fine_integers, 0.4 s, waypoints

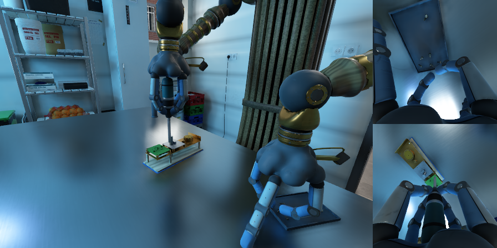R 659 35 210, 3 -2 -100, 96 28 2, 21, tips 0 -21 175, 21 0 174, 0 20 175, -20 -1 175. L 568 387 21, 0 0 -100, -9 100 0, 8, tips 0 14 163, 144 0 160, 0 -14 163, -146 0 157. Base. Camera 945 519 345, -57 -76 -32, -80 60 1
65921,3520,20982,18685,24794,-33,2099,0,-2067,17452,2059,-28,17363,-10,1992,17495,-2019,-124,17458,56785,38732,2080,1443,-31340,9,788,0,1376,16290,14360,10,15977,10,-1372,16296,-14617,-1,15747,0,0,0

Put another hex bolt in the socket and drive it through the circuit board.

65921,3506,21091,18688,24796,-31,575,100,139,15950,-747,-105,15461,-30,-1011,15384,877,-47,15456,56809,38748,1864,1462,-31364,-7,767,0,1382,16291,14689,10,15653,10,-1304,16296,-14603,-1,15705,2,4,-1
